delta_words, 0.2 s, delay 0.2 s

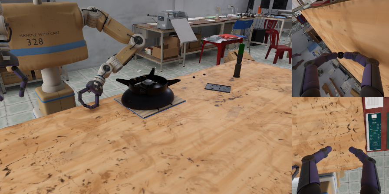R -471 322 690, 15 94 -31, -90 0 -45, 46, tips 0 -31 146, 0 31 147. L -305 505 949, -35 50 -79, 66 73 17, 13, tips 0 16 130, 0 -14 131. Base. Camera 542, 0 43 90, 100 0 0

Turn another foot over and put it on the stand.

R right 0 tipaway 0 open 1i500500500 L down 18 tipnear 8 cw 21 tipright 32 close 3t500498499i500502499
